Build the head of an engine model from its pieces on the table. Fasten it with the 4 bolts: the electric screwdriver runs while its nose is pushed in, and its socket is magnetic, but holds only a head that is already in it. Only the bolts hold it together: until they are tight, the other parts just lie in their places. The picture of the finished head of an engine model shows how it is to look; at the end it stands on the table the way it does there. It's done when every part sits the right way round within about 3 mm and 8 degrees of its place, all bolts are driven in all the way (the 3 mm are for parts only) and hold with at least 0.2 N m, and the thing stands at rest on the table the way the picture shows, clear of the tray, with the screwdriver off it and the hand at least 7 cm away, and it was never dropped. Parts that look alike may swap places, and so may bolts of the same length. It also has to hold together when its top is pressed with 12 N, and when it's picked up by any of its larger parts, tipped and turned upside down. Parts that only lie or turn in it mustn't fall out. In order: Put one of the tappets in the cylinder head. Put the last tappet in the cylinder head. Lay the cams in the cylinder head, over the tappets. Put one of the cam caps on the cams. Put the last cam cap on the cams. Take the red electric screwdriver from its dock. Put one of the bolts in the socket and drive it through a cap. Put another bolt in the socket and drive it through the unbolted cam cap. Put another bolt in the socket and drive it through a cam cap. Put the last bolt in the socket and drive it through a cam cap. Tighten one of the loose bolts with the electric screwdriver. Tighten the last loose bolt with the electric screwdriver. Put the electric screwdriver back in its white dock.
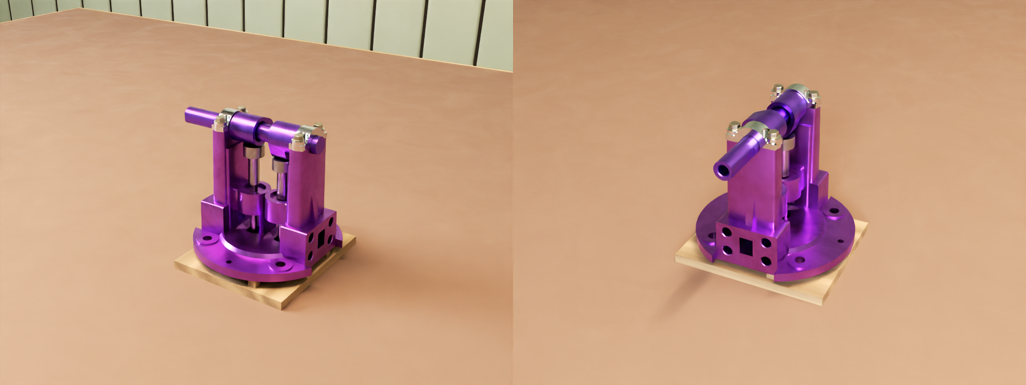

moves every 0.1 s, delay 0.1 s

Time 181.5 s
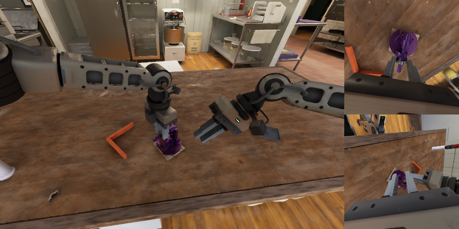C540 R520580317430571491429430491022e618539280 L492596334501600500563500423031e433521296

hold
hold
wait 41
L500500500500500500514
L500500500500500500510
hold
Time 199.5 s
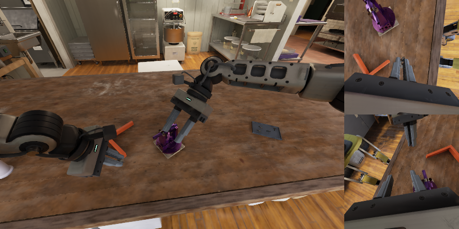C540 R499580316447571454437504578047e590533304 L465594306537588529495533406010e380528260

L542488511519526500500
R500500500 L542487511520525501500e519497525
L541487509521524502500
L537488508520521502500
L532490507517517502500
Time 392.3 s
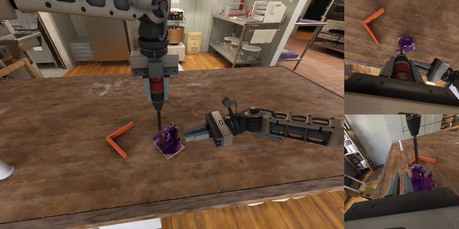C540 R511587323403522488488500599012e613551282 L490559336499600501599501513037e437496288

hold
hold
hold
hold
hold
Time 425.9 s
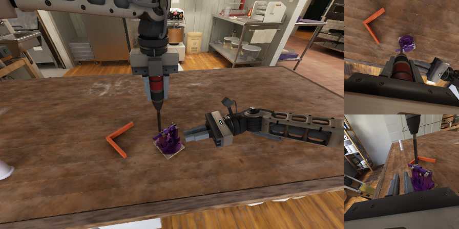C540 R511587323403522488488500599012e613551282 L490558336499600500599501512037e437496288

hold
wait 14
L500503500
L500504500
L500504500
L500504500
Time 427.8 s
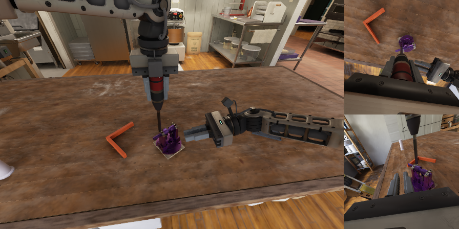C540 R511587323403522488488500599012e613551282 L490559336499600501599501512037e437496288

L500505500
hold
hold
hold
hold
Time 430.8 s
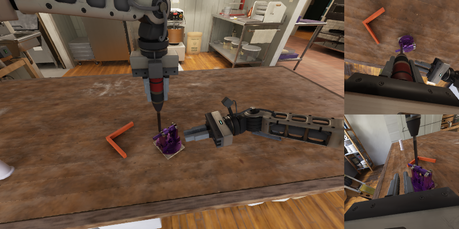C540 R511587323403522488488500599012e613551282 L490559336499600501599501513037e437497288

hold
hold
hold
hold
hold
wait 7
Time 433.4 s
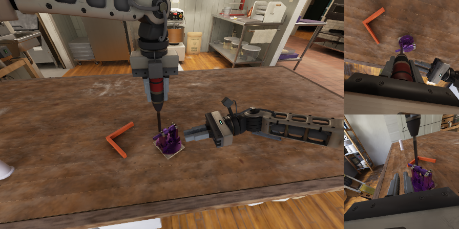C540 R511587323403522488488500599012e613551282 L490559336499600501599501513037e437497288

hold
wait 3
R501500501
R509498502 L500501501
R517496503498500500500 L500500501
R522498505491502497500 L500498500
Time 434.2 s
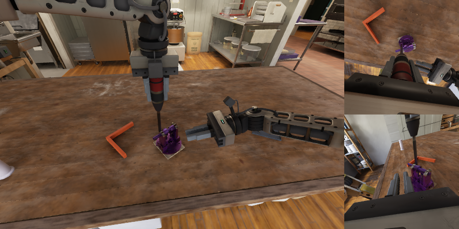C540 R513587324403522488488500599012e613551281 L490559336499600500599501512037e437497288

R522501507483505492500 L500497500
R521504508477507489500 L500496500
R520505509474508488500e502484501 L500495500e502495498
R520507510473510487500 L500493500
R520507509473511487505 L500493499
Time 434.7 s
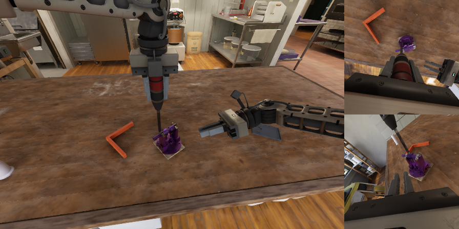C540 R525588328406533488502537593012e616545279 L490558336499600500599501513037e437496287

R520508509473513487500
R519507509473514487500
R520507510474515487497
R521507511475515487500
R522507510475516487500
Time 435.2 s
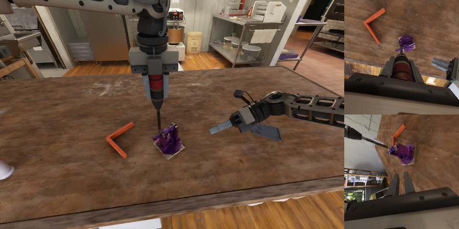C540 R536592333414550491535572560014e617539279 L490557335499600500599501512037e437495287

R522506509475517487500
R522506510476519488500
R522505511477520488500e498488504
R521505511478520488504
R520505511479520488500
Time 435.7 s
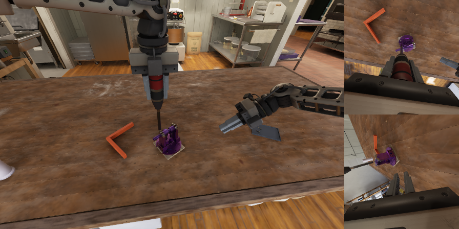C540 R548595338424564492564577509014e616535280 L490558335499600500599501512037e437495287

R520506509479522488500
R521505508480523488500
R522504509481523488500 L500498500
R522504510482524488500
R522505510482525489500
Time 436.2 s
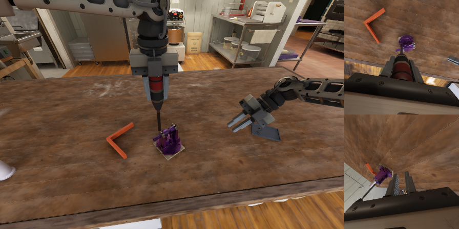C540 R559599344437577495571555455018e615531282 L490558336499600500599501513037e437496287

R521506509483525489500
R521506510484526489500e497501503
R521505511486527489500
R521505511487527489500
R522505511487528489500e496499505
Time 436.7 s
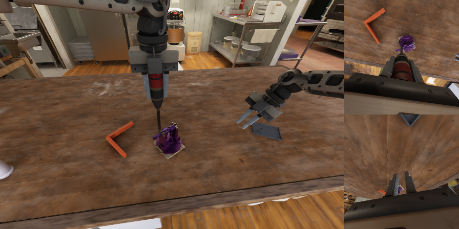C540 R570600349452587498546523414018e613528284 L490556335499600500599501512037e437495287

R522506510488529490500
R522506510489529490500
R521505510490529490500e496501505
R521504509491529490500 Le500501499
R523505509493530490500
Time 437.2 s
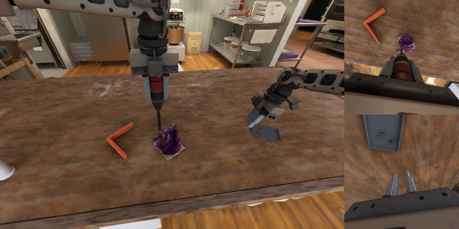C540 R581604356468595499498499400018e611529288 L490558336499600500599501513037e437495288

R522505510494530490500
R522504511495531491500
R523504510496531491505
R523504511497531491500e494503506
R521505511498530491496
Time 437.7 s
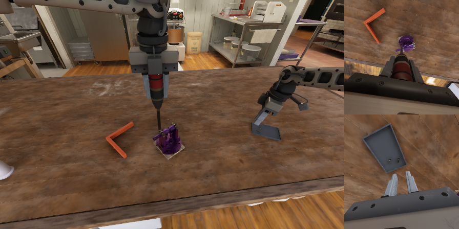C540 R594606360486599503443494418023e608528290 L490557336499600500599501512037e437495287

R517507510499526493500
R514508508500520495500
R509511504500512497500
R505513501
R501510500500501499500
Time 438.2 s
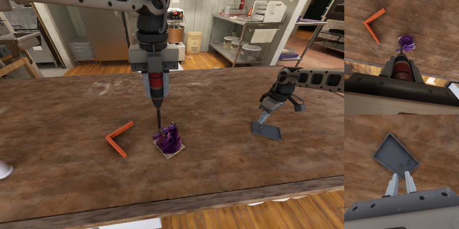C540 R601609364497600504417500444019e605529293 L490556336499600500599501512037e437495287

R500507500
hold
hold
hold
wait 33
R500501499500499500491
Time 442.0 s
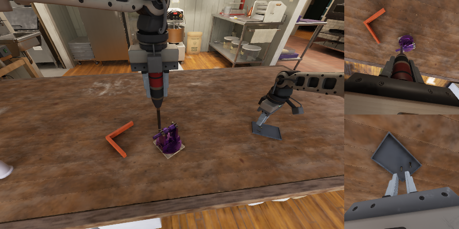C540 R602612364498600504417501444019e604531294 L490556335499600500599501512037e437495287

R500506498500497500500
R499510497500496500500
R500510498
R500508500
R501506501
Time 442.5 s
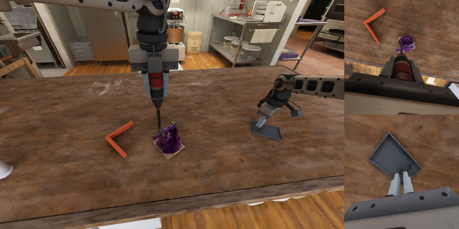C540 R601615363498600504419500441010e604532294 L490556335499600500599501512037e437495287

R500504500
R500502500
hold
R500501500500499500490
hold
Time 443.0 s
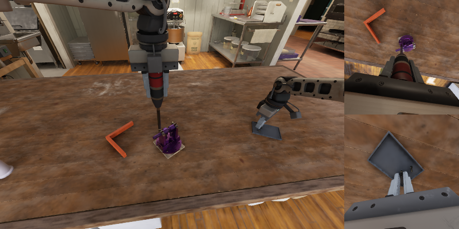C540 R602617363498600504420501441010e604533295 L490556336499600500599501512037e437495287

hold
hold
hold
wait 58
R500497500 L501496499
R500489500 L503489498
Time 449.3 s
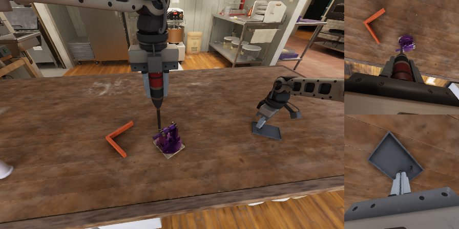C540 R602617363497600504420501440002e604533295 L490556336499600500599501512037e437495287

R497482499500497502500 L510485493
R492482496500490504500 L521488483
R486486493500482506500 L528492476
R480491490501475508500 L527494477
R476495489502471510500 L521495482500499500500
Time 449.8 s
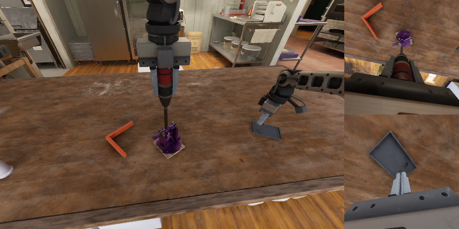C540 R598610362492600504429497429002e606530292 L498551329499600501599501512037e441491285

R475497489503470511500 L515498487
R476498490504471511500 L509499492
R476498491506471511500 L506499495
R476498490507471511500 L504499497
R477497490508472511500
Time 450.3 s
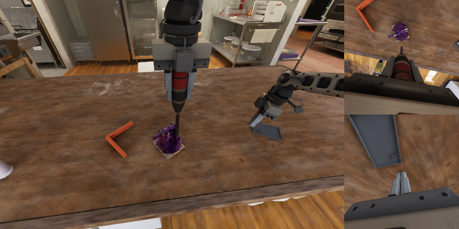C540 R585608356472596501477494403002e610532288 L505550323499600501599501513037e445490284

R478497490509473511500
R478496490510473512500
R477496490511473512500
R476496490513474512500
R476497490514474512500
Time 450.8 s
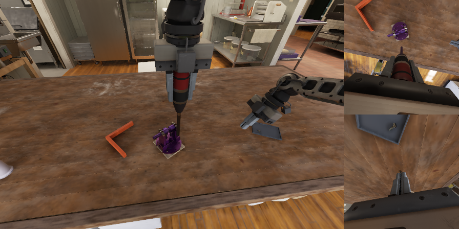C540 R573606351453588497527512404002e613535285 L506550323499600501599501513037e445490284

R478497490515475512500
R479496490515476512500
R478496490516476513500
R478496490518477513500
R478496491519478513500
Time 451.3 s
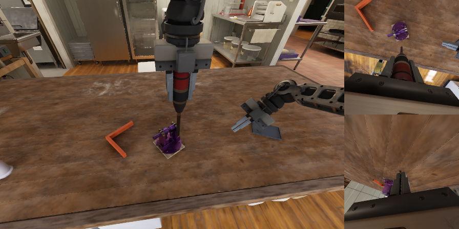C540 R561604346436577495559545433002e615539283 L506550323499600500599501513037e445490284

R478495490519479513500e501505498
R478496490520480513500
R478496490521481513500
R478497490522481513500
R478496491523482514500
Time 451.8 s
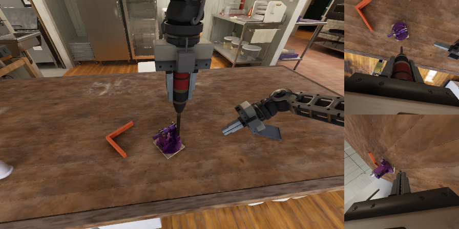C540 R549602340422562492562576480002e615543281 L506550323499600501599501513037e445490284

R478494490523483514500
R478493490523485514500
R478493490524486514500
R478494490525487514500
R478495490526488514500
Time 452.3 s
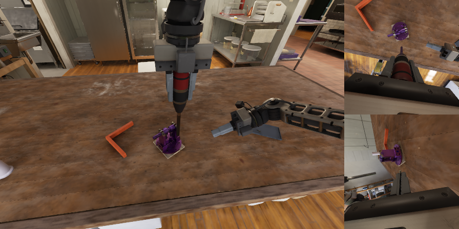C540 R537599335411544490539586532002e615549280 L506550323499600500599501513037e445490284

R478495490526489514500
R478495490526490514500
R478495489527491514500
R477495489527492515500
R477495490527494515500e493515499
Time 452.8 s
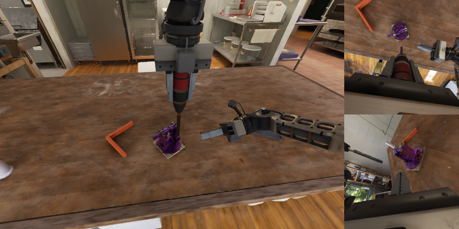C540 R526596330404525488508566575002e613557278 L506550323499600500599501513037e445490284

R479495490528495514500
R480495490528496514500
R480496491527497514500
R480496492524499513500
R481495493518500510500
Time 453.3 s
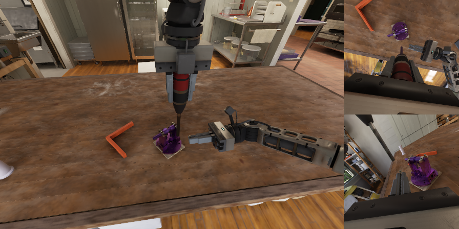C540 R514594325401505487489521597002e609567277 L506551323499600500599501513037e445490284

R484494495512500506500
R487494497
R489495498
R492497499500500500500
R496499499
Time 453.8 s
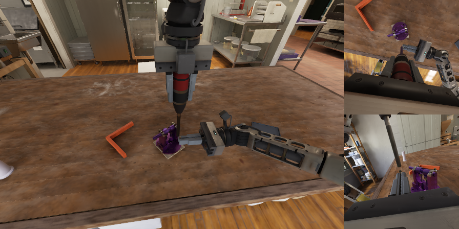C540 R506591323401498488488501599002e606572277 L506551323499600500599501513037e445490284

hold
hold
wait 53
R499499500
R499498500
R499497499
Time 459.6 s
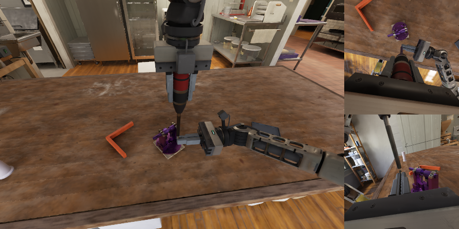C540 R505591322401498488488501599002e605572277 L506551323499600500599501513037e445490284

R500496499
R500496500
R500497500
R500498500
R500498500
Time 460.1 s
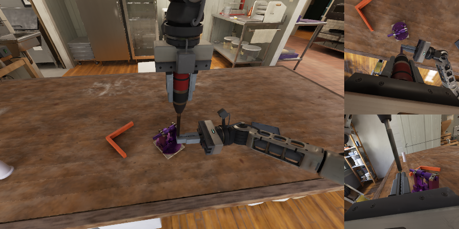C540 R504590322401498488488501599002e606571277 L506551323499600500599501513037e445490284

R499498500
hold
R499499499501499498500
R500499499501499494500
R501499500501500490500 L500500500501501500500
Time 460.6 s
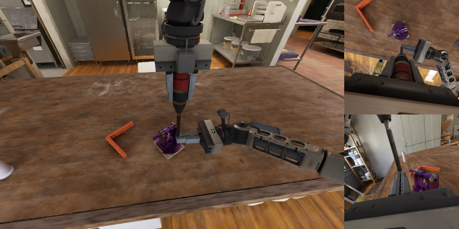C540 R504589322401499487487500599002e606571278 L506551322499600500599501513037e445490284

R502499500501500489500 L500500500501506500500
R502499500501500489500 L500500501501512500500
R502499501501500491500 L499500501500521500500
R502499501501500494500 L499500501501529500500
R502499500501500497500 L499500500501535500500
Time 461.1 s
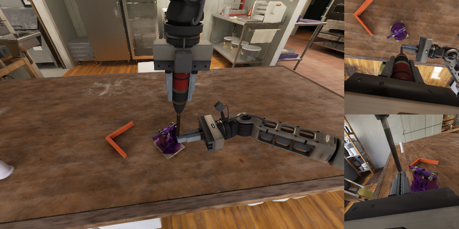C540 R505589322403519488487501599002e609563280 L506550323499600500600501495037e444491285

L499500500500539500500e496506504
L499501501500540500500
R500499500 L500501501501540501500
L500501501501539501500
R500499499 L499501500501538500500
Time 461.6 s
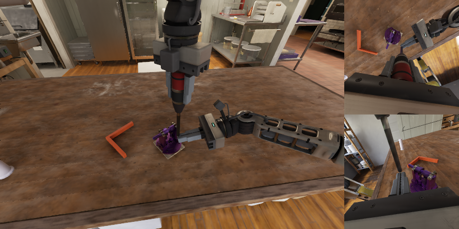C540 R505589323403522488488501599001e610562280 L506551323500600500573500432037e442495287

L499500501501535500500
R500499499 L499499501501532500500
R500499499 L500499501501526500500
R499499499 L500500500501517500500
L500500500501504500500
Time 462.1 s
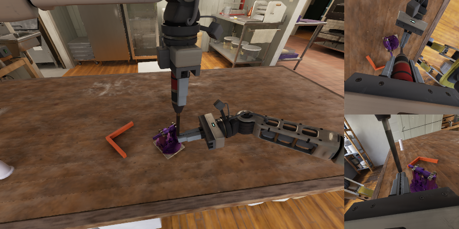C540 R505589323403522488488501599001e610562280 L505551323501600500521500402037e441499289

L500499500501494500500
R500499500
hold
hold
hold
hold
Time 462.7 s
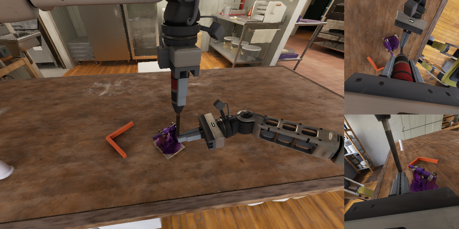C540 R505589322403522488488501599001e610562280 L505551322501600500521500402037e441499289

hold
hold
hold
hold
hold
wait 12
